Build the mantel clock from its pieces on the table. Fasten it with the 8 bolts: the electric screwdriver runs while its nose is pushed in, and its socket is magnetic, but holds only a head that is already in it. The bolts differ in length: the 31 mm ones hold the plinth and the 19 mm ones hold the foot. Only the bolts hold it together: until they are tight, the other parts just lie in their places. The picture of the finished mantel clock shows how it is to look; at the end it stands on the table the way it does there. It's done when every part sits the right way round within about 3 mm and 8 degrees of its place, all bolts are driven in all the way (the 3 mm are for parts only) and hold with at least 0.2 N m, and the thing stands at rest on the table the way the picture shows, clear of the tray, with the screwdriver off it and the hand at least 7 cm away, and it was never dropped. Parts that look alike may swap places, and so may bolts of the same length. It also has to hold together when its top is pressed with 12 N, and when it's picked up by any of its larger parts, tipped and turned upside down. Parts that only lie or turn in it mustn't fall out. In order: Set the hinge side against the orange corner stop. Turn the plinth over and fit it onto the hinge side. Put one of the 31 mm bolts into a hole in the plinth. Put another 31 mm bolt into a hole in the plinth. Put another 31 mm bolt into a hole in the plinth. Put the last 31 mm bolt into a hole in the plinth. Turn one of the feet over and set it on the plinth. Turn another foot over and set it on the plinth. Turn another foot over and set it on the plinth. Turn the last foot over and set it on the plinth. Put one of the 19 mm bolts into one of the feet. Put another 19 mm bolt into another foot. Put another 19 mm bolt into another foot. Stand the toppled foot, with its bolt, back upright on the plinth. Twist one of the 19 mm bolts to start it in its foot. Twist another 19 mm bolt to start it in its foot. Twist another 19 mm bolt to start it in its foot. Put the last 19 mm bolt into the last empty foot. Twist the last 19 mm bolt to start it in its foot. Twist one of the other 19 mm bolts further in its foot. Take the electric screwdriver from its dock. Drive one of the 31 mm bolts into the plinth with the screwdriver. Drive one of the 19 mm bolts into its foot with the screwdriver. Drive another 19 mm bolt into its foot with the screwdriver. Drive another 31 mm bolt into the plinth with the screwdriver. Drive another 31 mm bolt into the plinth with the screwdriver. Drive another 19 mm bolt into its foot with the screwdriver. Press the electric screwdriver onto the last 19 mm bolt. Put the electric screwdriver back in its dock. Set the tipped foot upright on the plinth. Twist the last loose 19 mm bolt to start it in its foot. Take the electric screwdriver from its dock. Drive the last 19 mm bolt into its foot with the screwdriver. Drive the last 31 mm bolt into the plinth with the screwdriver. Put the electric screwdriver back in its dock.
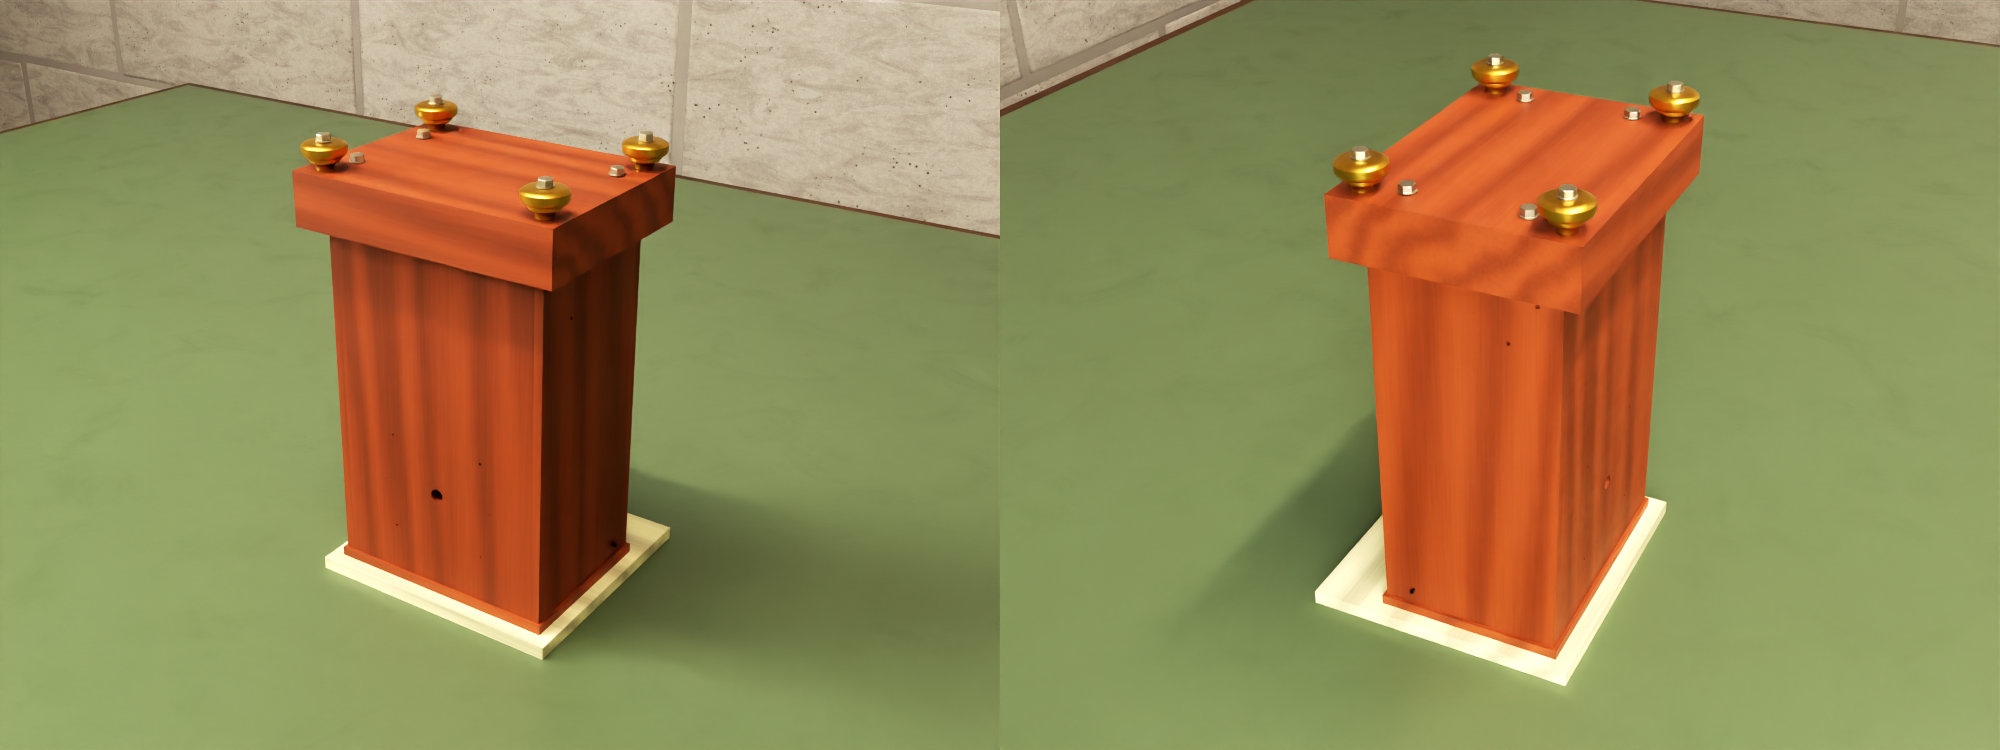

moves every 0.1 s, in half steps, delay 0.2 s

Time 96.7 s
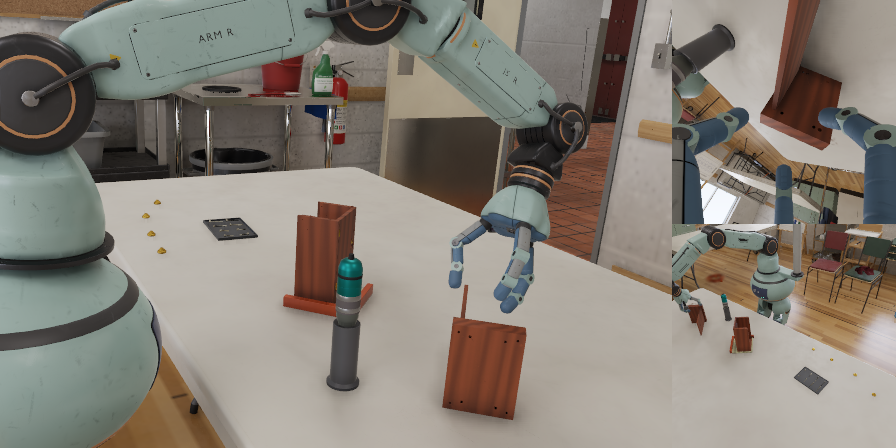C516 R560581455462585462584514448079t500452646i541524647m459524647e509491454

R519500472527524506500t500493500i507504500m493504500
R519500472528522505500t500491500i508505500m492505500
R518500471529522503500t500492500i507504500m493504500
R518500471529522503500t500492500i507505500m492504500
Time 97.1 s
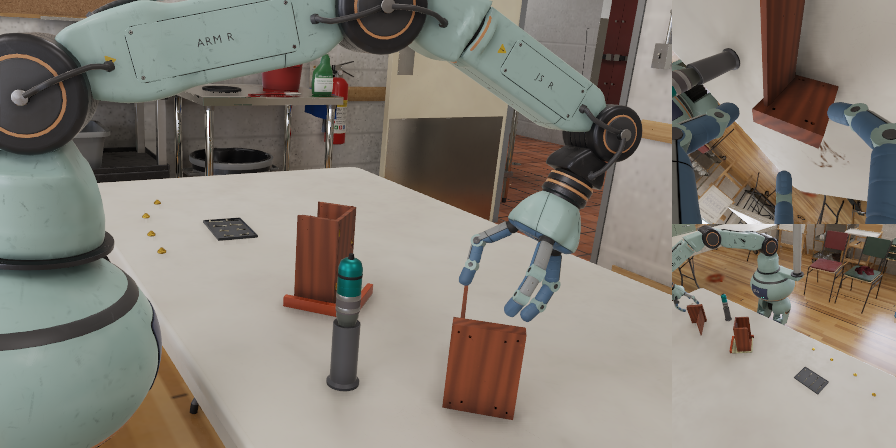C516 R564581450455588487573529438099t500442646i550529647m450529647e513494443

R518500471529522501500t500493500i507504500m493504500
R518502471529522501500t500493500i507504500m493504500
R516500471529520501500t500492500i508504500m493504500
R514502472529520503500t500493500m494503500
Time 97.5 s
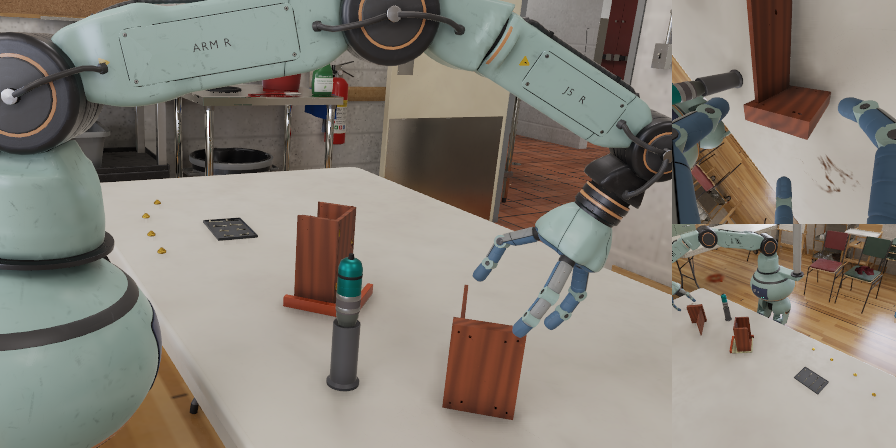C516 R568581444454587515562544435119t500433647i558534647m442534647e516496431

R513504470531520502500t500492500i507504500m493504500
R508508473531520502500t500494500i506503499m494504499
R502510475531520502500t500495501i507504500m493504500
R498514479530520504500t500495500i504503500
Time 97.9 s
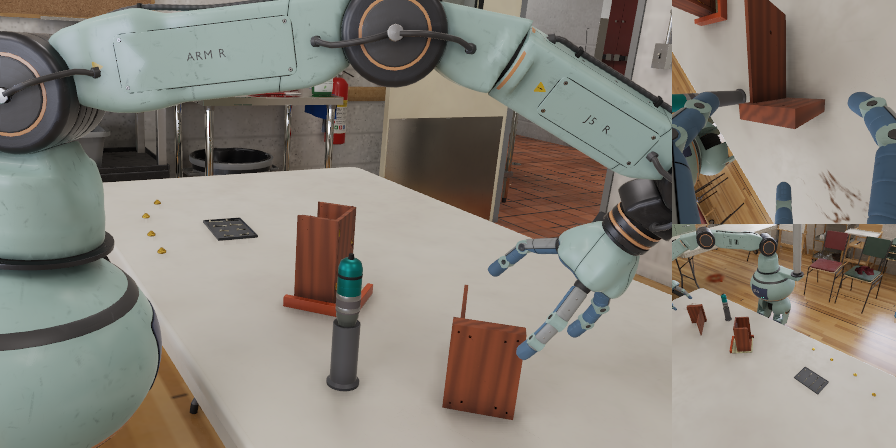C516 R571582439457581541552559438138t500423647i567538647m433538647e517500420

R496518480530520504500
R492520482530518504500
R486520487529518507500
R482518488530520509500
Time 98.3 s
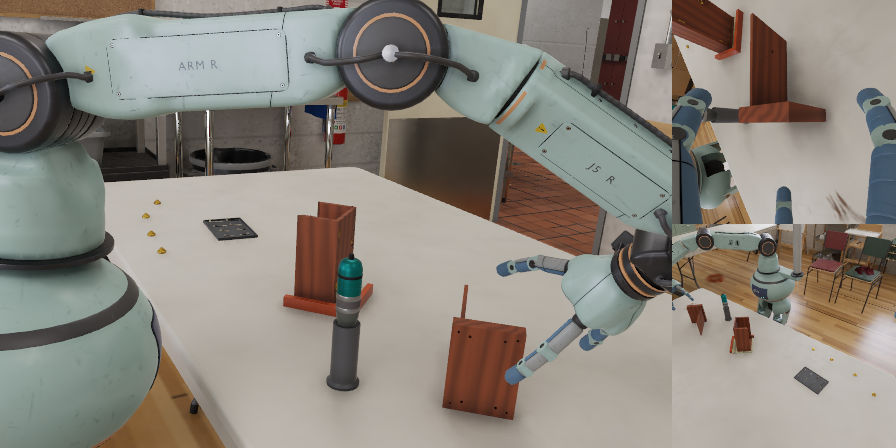C516 R570585435462567564541574446142t500418647i571541647m428541647e517505410

R479520487528520510500
R481520486527522508500
R480522489527522508500
R480522489527522508500
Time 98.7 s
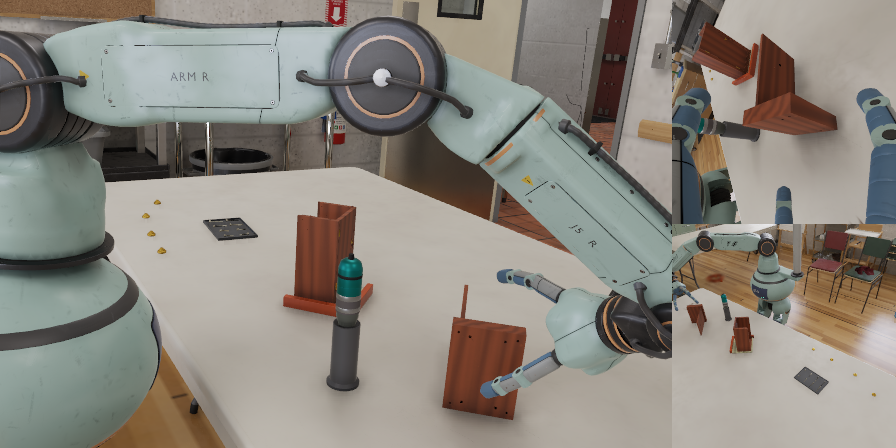C516 R566589433470549582528586458142t500418646i571541647m428541647e516509402

R483522490527522508500
R482522488525524509500
R482520488525524509500
R481520491525524509500
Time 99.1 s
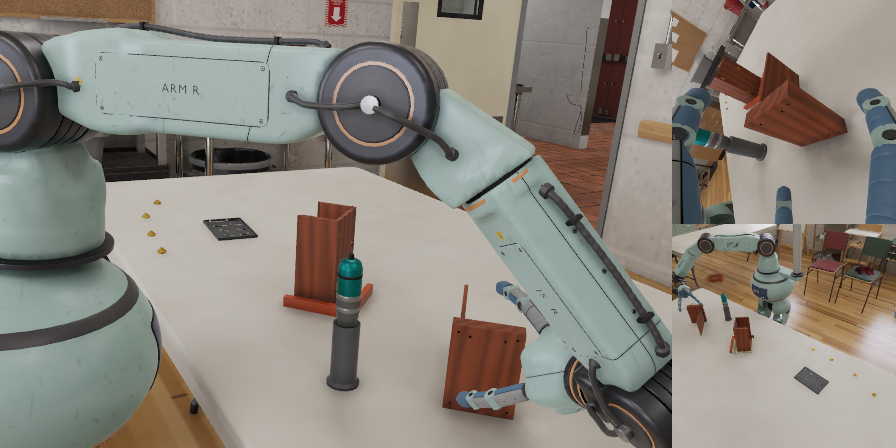C516 R563593431483530594517595473142t500418646i571541647m429541647e514515395

R481522491524526509500
R481520491522526510500
R483520490521526508500
R484520494518524507500
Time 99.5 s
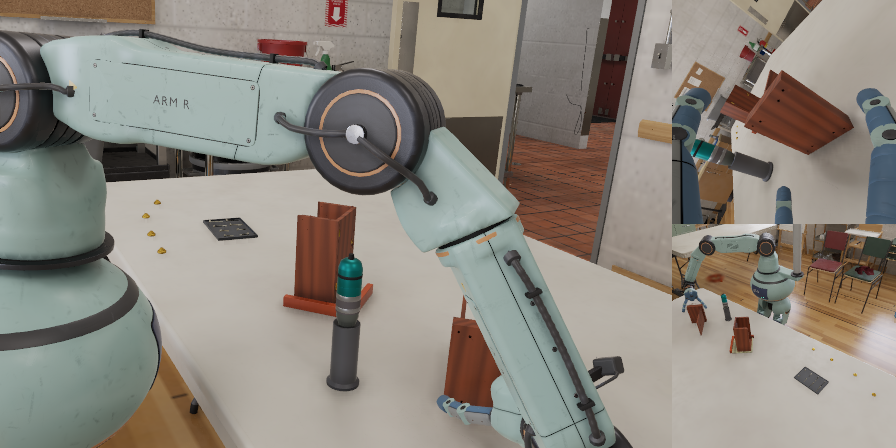C516 R559597429501511599506599489142t500418646i571541647m429541647e512520389

R488520498514520507500
R492522508511514506500
R499522518506508504500
R502518521
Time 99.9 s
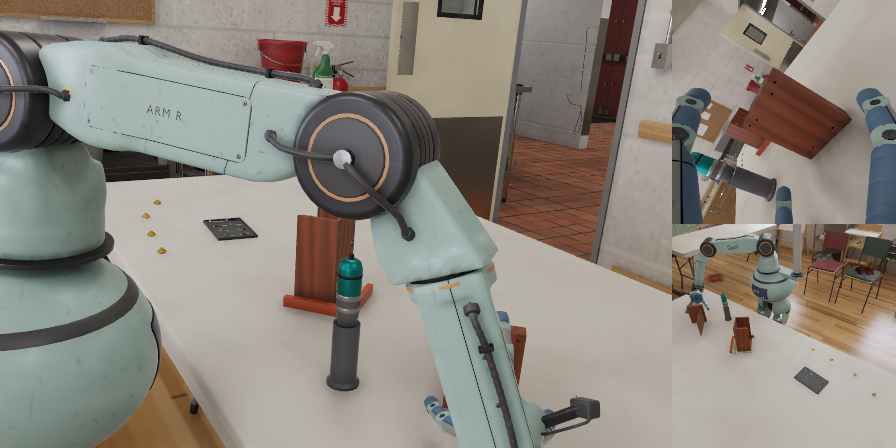C516 R557601429516500599500600500142t500418646i571541647m429541647e511525387

hold
R502502504
hold
hold
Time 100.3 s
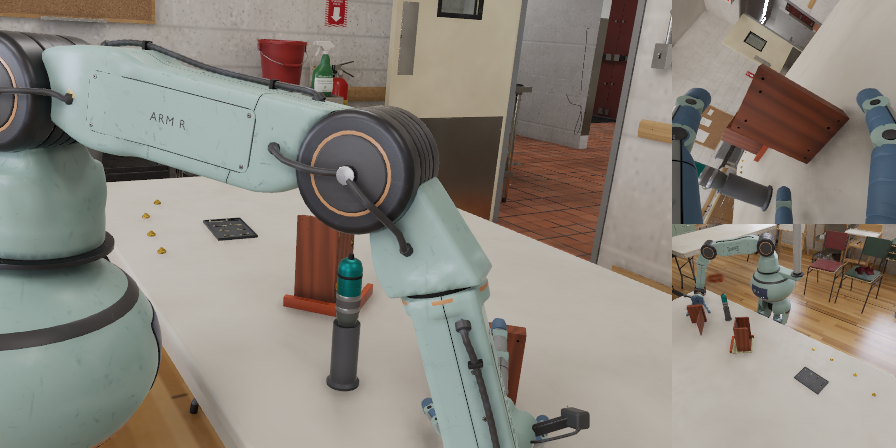C516 R557603432517500599499600501142t500418646i571541647m429541647e511527389

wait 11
R499500503
R499500518500504500500
R498502536499508498500
R498502546499508498500
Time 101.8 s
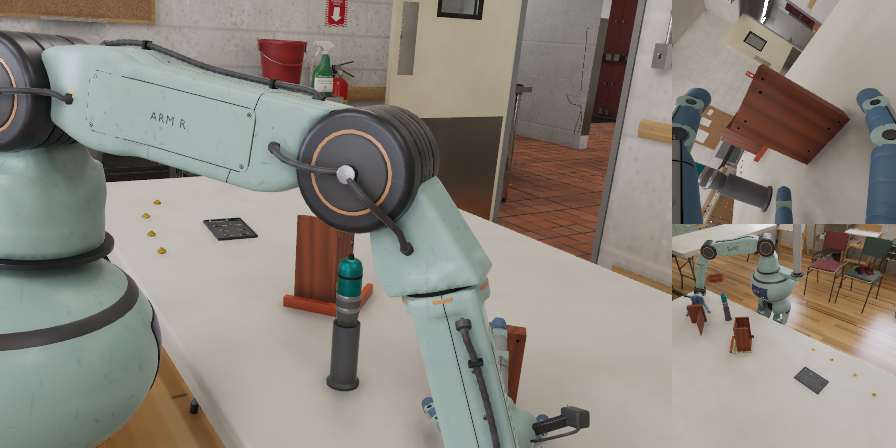C516 R557603433518500598500600500142t500418646i571541647m429541647e512526390

R502500549500506500500
R505498541500504500500
R506498528
R504500515
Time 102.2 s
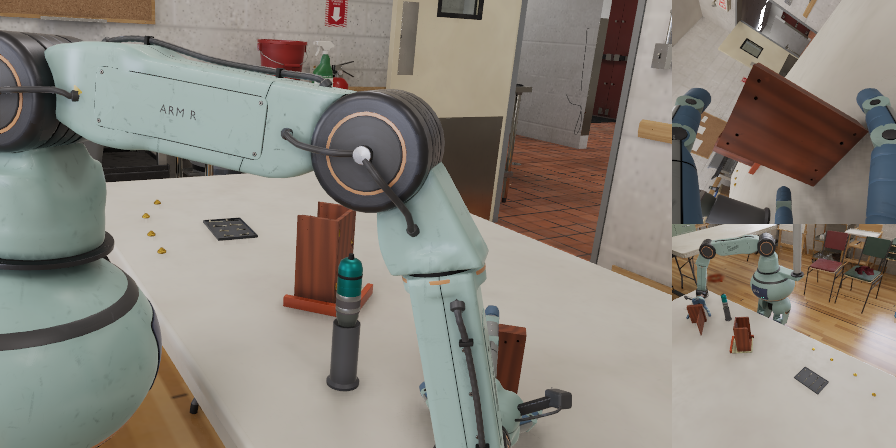C516 R558603443523500597500600500142t500418646i571541647m428541647e514523396

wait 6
Rt500506500i496497500m505497500
hold
hold
Rt500503500i497498499m503499499
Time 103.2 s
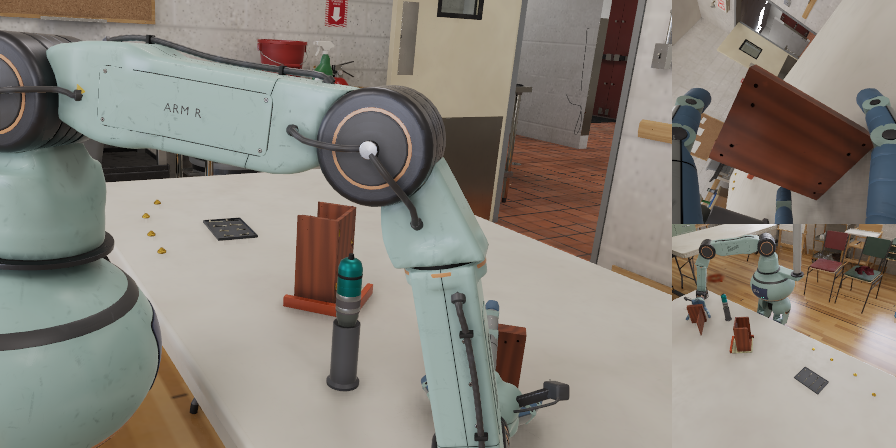C516 R558603445523500597500600500142t500421647i569540647m431539647e515523397

Rt500503500i497498499m503498499
Rt500503500i496498500m504498500
Rt500503500i496498500m504498500
Rt500503500i495498500m505497500
